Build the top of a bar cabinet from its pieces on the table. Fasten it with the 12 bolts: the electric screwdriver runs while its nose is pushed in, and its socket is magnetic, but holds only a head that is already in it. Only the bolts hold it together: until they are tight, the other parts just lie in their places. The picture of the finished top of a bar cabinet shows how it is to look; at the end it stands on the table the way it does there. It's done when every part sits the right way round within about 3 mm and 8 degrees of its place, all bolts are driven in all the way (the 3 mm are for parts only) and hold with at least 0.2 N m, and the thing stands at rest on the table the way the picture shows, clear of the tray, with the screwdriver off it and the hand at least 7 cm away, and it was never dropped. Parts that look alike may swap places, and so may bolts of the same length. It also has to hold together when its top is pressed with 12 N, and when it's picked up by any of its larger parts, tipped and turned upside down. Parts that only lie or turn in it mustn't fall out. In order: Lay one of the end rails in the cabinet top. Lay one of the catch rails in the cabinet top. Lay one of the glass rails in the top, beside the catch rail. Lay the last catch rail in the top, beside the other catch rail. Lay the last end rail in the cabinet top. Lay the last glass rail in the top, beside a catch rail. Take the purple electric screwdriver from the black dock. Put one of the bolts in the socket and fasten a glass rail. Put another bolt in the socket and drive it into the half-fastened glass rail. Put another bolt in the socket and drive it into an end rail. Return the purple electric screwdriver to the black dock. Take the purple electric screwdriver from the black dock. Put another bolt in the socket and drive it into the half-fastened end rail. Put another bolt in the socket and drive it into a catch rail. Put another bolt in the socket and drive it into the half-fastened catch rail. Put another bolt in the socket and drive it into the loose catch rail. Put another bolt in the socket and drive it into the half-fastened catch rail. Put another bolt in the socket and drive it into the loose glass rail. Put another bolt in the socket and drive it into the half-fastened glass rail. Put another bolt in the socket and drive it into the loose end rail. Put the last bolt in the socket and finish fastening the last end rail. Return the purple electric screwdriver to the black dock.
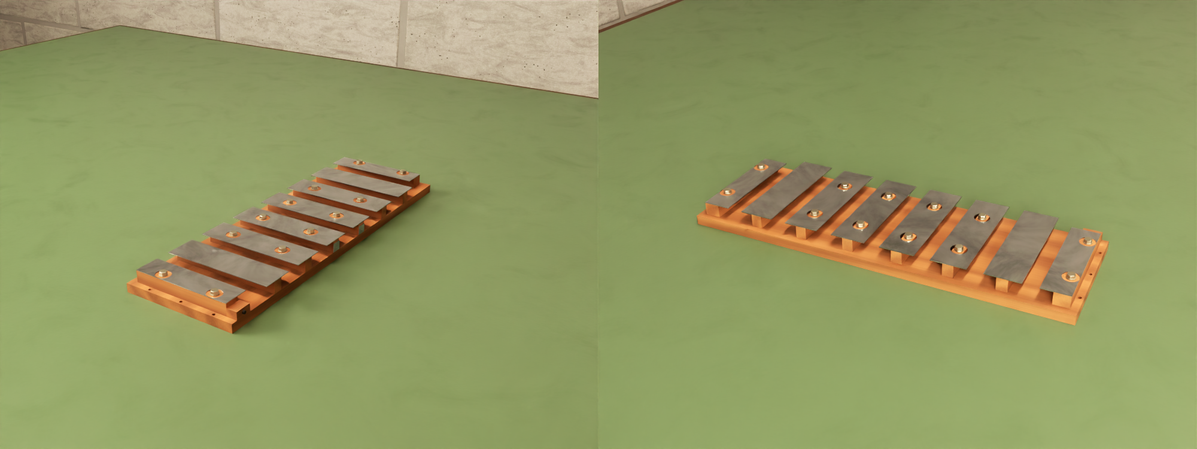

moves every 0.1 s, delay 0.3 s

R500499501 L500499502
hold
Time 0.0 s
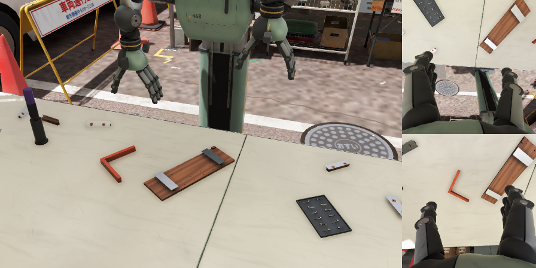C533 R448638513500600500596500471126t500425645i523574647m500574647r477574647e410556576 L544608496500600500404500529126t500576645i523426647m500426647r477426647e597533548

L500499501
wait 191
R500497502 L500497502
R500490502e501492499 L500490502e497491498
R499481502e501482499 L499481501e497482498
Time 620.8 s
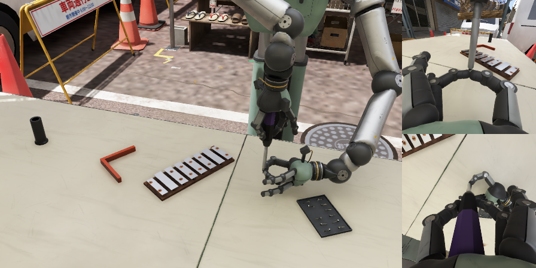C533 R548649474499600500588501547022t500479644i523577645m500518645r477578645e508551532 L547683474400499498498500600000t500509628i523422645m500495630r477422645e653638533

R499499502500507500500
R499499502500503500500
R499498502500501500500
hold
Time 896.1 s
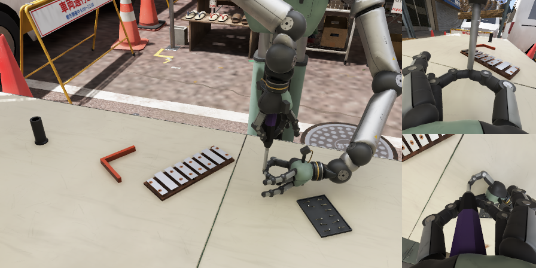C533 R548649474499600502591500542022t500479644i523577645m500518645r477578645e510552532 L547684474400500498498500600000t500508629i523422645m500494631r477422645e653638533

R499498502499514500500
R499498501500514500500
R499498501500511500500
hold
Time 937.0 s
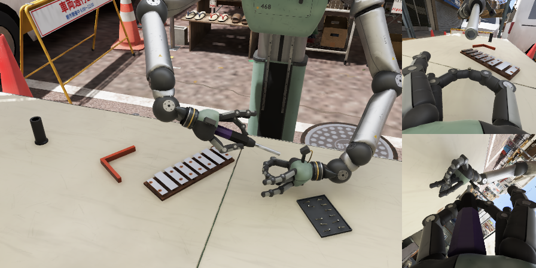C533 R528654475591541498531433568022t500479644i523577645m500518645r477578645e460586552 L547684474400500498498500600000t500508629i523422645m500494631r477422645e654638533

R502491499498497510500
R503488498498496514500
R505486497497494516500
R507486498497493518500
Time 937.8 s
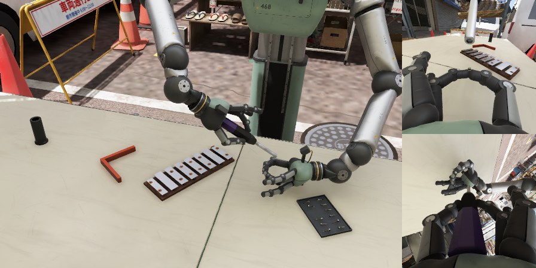C533 R530649473576565503541448575022t500479644i523577645m500518645r477578645e465569547 L547684474400500498498500600000t500508629i523422645m500494631r477422645e654638533

R513492500497493520500
R515494501497493520500
R517496503497493520500e545476488
R518497503497493519500 L500499501
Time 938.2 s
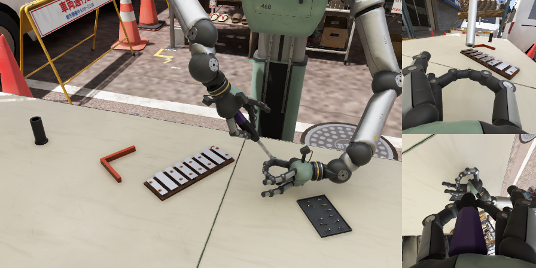C533 R534644473549587506546468583022t500479644i523577645m500518645r477578645e480551540 L547684474400500498498500600000t500508629i523422645m500494631r477422645e654638533

R518499502497494519500
R516502503498494517500e543498491
R514503503498495514500
R511503503499496510500e527507494
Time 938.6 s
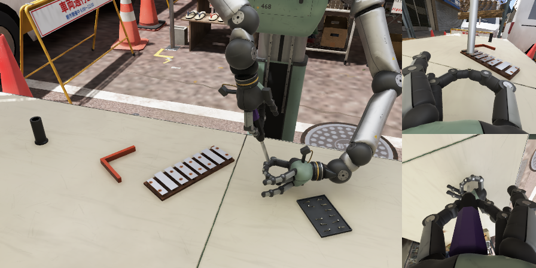C533 R541643473521598505544486589022t500479644i523577645m500518645r477578645e499542536 L547684474400500498498500600000t500508629i523422645m500494631r477422645e653638533

R507503503499497507500
R503503503499499504500
R501502502e505509497
hold
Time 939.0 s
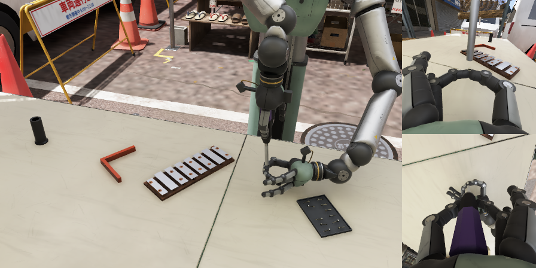C533 R547645474502600503539496592022t500479644i523577645m500518645r477578645e511543534 L547684474400500498498500600000t500508629i523422645m500494631r477422645e653637533

R499499502500500500500
hold
hold
hold
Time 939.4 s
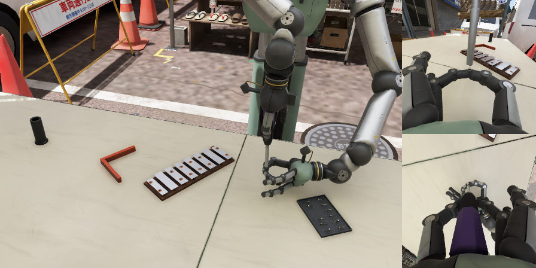C533 R548647474499600503539498592022t500479644i523577645m500518645r477578645e512545533 L547684474400500498498500600000t500508629i523422645m500494631r477422645e653638533

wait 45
R499499501
R499499501501500501500
R499500501e507509497
R499500500501500502500
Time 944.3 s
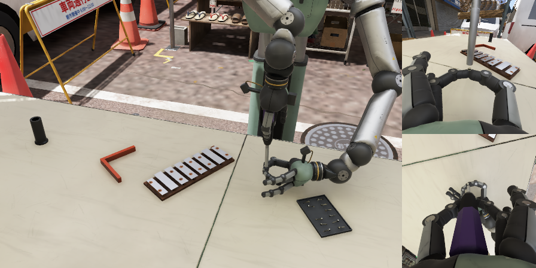C533 R548647474499600503539498592022t500479644i523577645m500518645r477578645e512545533 L547684474400500498498500600000t500508629i523422645m500494631r477422645e653638533

R498500500502500502500
R499499500
R501500501501500501500
R500499502
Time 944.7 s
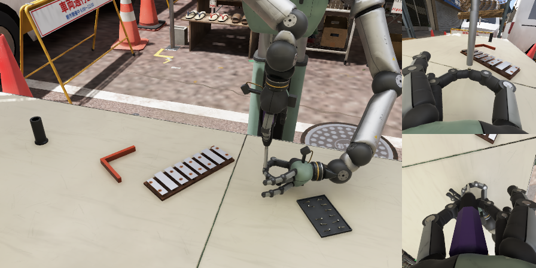C533 R547647473497600505539497592022t500479644i523577645m500518645r477578645e514547533 L547684474400500498498500600000t500508629i523422645m500494631r477422645e654638533

hold
hold
hold
hold
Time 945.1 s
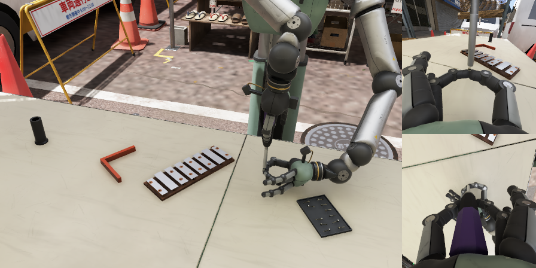C533 R548648473496600506539496592022t500479644i523577645m500518645r477578645e517548533 L547684474400500498498500600000t500508629i523422645m500494631r477422645e654638533

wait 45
R499499502
R499501502
R499502501
R500503501
R500502502
hold
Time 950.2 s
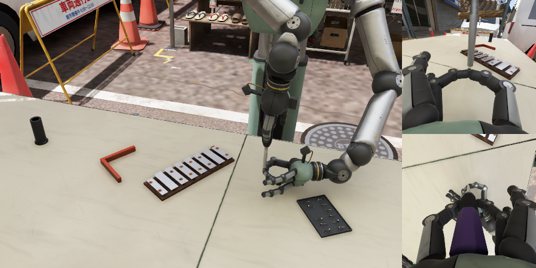C533 R547648473496600506539496592022t500479644i523577645m500518645r477578645e517549532 L547684474400500498498500600000t500508629i523422645m500494631r477422645e654638533

R499499502
hold
hold
hold
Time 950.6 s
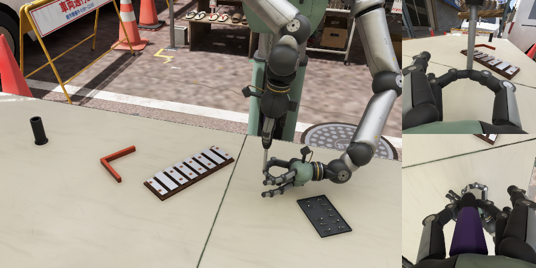C533 R548650473496600506539496592022t500479644i523577645m500518645r477578645e517549532 L547684474400500498498500600000t500508629i523422645m500494631r477422645e654638533

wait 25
R500498502
R500497502
hold
hold
hold
hold
hold
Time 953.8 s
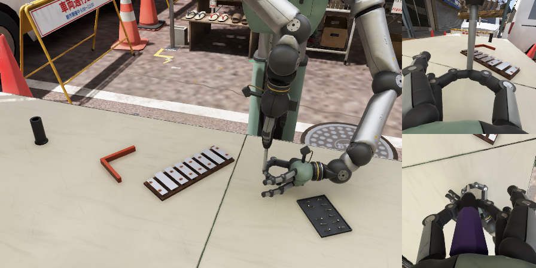C533 R548649473496600506539496592022t500479644i523577645m500518645r477578645e517549532 L547684474400500498498500600000t500508629i523422645m500494631r477422645e654638533

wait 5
R499497502
R499496502
R499495502500499500500
R499495502500496499500
R500496502500494499500e501503499
R499497502500493500500
R499498502500495500500
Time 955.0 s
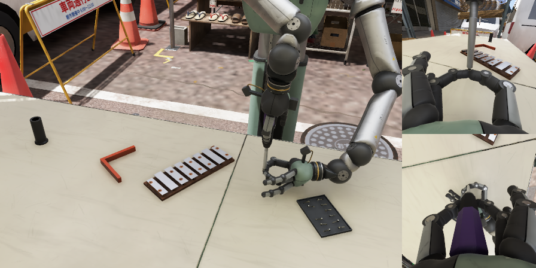C533 R548648473496600506538496593022t500479644i523577645m500518645r477578645e517548532 L547684474400500498498500600000t500508629i523422645m500494631r477422645e654638533

hold
hold
hold
hold
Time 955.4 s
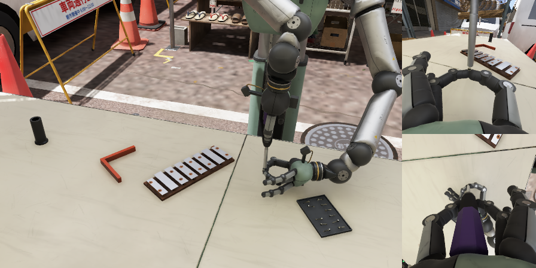C533 R548648473496600506530495595022t500479644i523577645m500518645r477578645e517548532 L547684474400500498498500600000t500508629i523422645m500494631r477422645e653638533

hold
hold
hold
hold
hold
hold
hold
hold
hold
hold
hold
hold
hold
hold
hold
hold
Rt500523490
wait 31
R499499502
R499500502499499500500
R499501502
R499502502500500500500
R500502503
hold
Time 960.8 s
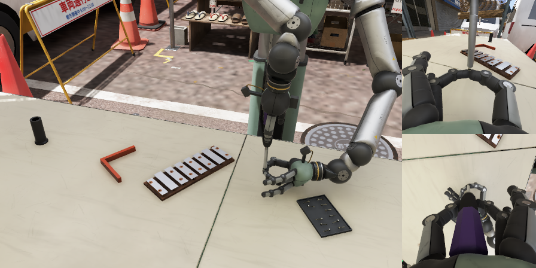C533 R548648473496600506529496596022t500479644i523577645m500518645r477578645e517548532 L547684474400500498498500600000t500508629i523422645m500494631r477422645e653638533

hold
hold
hold
hold
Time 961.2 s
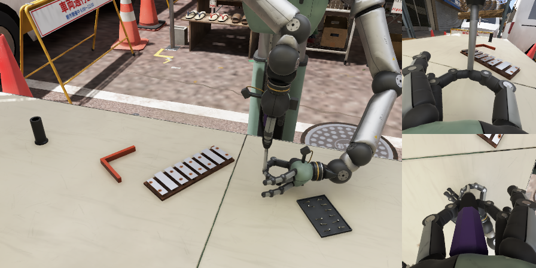C533 R548649473496600506529496596022t500479644i523577645m500518645r477578645e517549532 L547684474400500498498500600000t500508629i523422645m500494631r477422645e653638533

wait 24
R499499501
hold
R500498502
R499496502
R499496502
hold
hold
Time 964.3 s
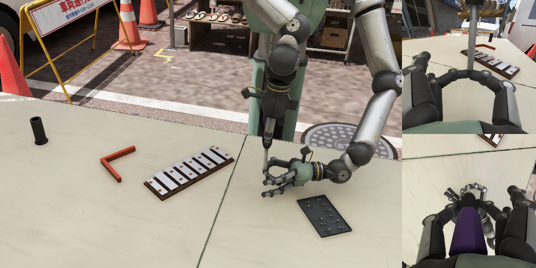C533 R548650473496600506529495596022t500479644i523577645m500518645r477578645e517549532 L547684474400500498498500600000t500508629i523422645m500494631r477422645e653638533

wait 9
R499497502
R499496501500501500500
R500496501500506501500
R500497502499511501500
R500498503499512501500
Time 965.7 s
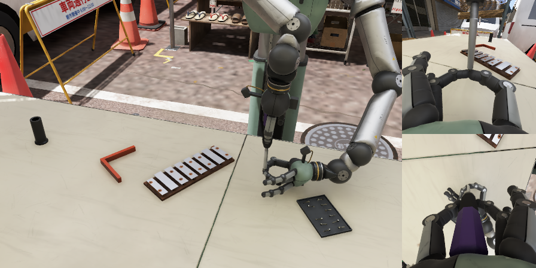C533 R548649473496600506529496595022t500479644i523577645m500518645r477578645e517549532 L547684474400500498498500600000t500508629i523422645m500494631r477422645e653638533

R500498503500511501500
R500498502500508501500
hold
hold
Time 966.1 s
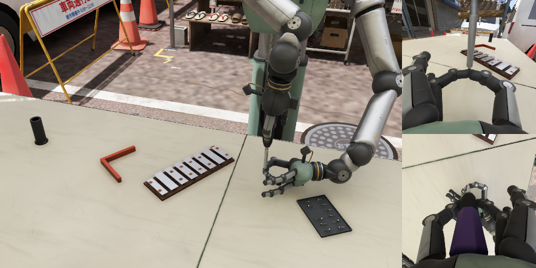C533 R548648473495600506544497590022t500479644i523577645m500518645r477578645e517550532 L547684474400500498498500600000t500508629i523422645m500494631r477422645e653638533

hold
hold
hold
hold
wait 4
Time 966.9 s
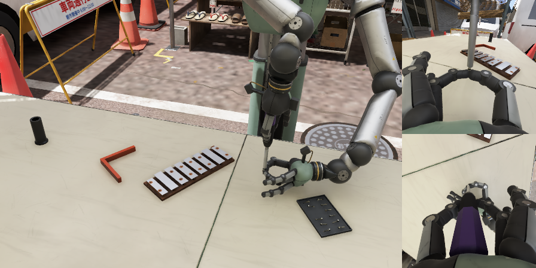C533 R548648473495600506548497588022t500479644i523577645m500518645r477578645e517550532 L547684474400500498498500600000t500508629i523422645m500494631r477422645e653638533

hold
hold
hold
hold
hold
hold
hold
hold
hold
hold
hold
hold
Rm500465480
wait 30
R498499503
R498501503
R498502502
R499501501
hold
hold
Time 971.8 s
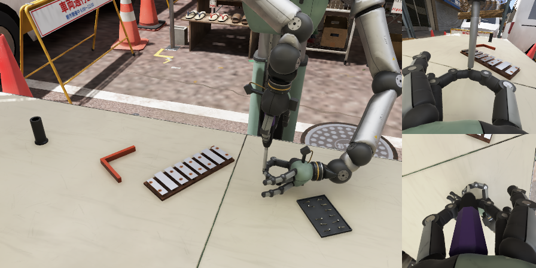C533 R548649473495600506548497588022t500479644i523577645m500518645r477578645e517551532 L547684474400500498498500600000t500508629i523422645m500494631r477422645e653638533

hold
hold
hold
hold
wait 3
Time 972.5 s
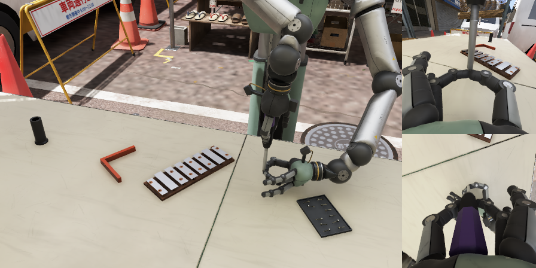C533 R548649473495600506548497588022t500479644i523577645m500518645r477578645e517551532 L547684474400500498498500600000t500508629i523422645m500494631r477422645e653638533

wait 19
R499499502
R499500502
hold
hold
R499497502
R499496502
hold
hold
R499498501
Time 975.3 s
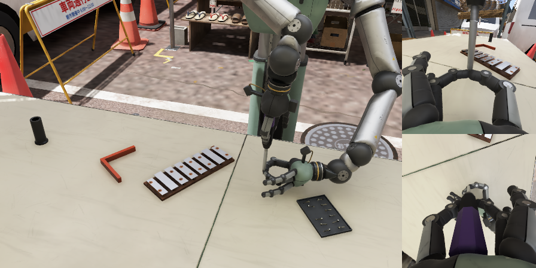C533 R548649473495600506548497588022t500479644i523577645m500518645r477578645e517551532 L547684474400500498498500600000t500508629i523422645m500494631r477422645e653638533

hold
hold
hold
hold
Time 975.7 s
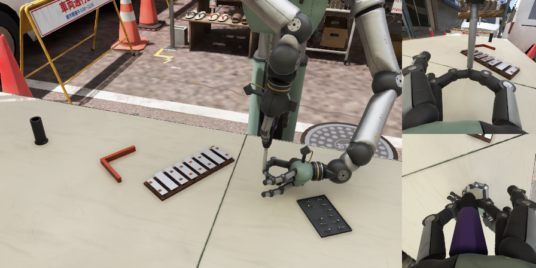C533 R548649473495600506548497588022t500479644i523577645m500518645r477578645e517551532 L547684474400500498498500600000t500508629i523422645m500494631r477422645e653638533

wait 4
R499497502
R499495502
R499494502
R499494502
R499494502
R499494501
hold
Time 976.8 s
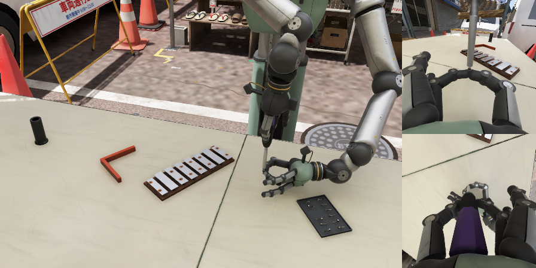C533 R548648473495600506548497588022t500479644i523577645m500518645r477578645e517550532 L547684474400500498498500600000t500508629i523422645m500494631r477422645e653638533

hold
hold
hold
hold
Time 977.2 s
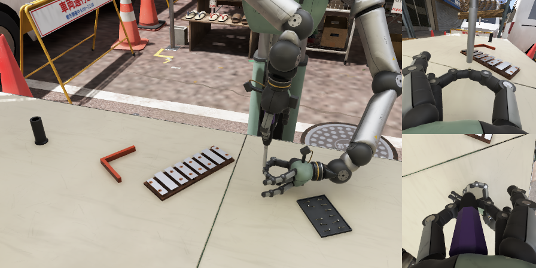C533 R547646473495600506548497588022t500479644i523577645m500518645r477578645e517549532 L547684474400500498498500600000t500508629i523422645m500494631r477422645e653638533

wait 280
R499498502500499499500
R499499503500496499500
R500500503500492500500
R500500502500489500500
R500500502500488500500
R499501502500489500500
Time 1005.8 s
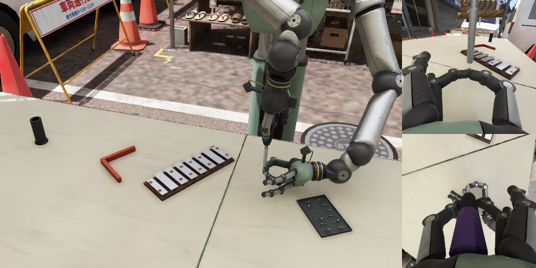C533 R547647473495600506544496590022t500479644i523577645m500518645r477578645e517549532 L547684474400500498498500600000t500508629i523422645m500494631r477422645e653638533

R499500501500492499500
R499499501500496499500
R499498502500499500500
hold
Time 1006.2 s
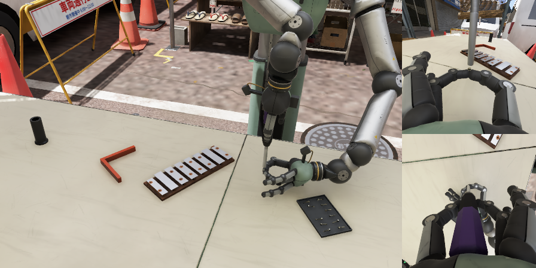C533 R548648473494600506530496595022t500479644i523577645m500518645r477578645e518548532 L547684474400500498498500600000t500508629i523422645m500494631r477422645e653638533

hold
hold
hold
hold
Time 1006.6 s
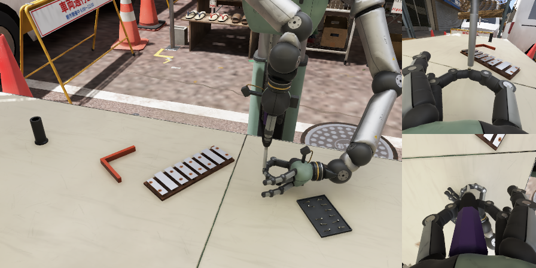C533 R548648473495600506527496596022t500479644i523577645m500518645r477578645e518548532 L547684474400500498498500600000t500508629i523422645m500494631r477422645e653638533

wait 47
R500499501
R500500501
R499502502
R499503502
R499502502
hold
hold
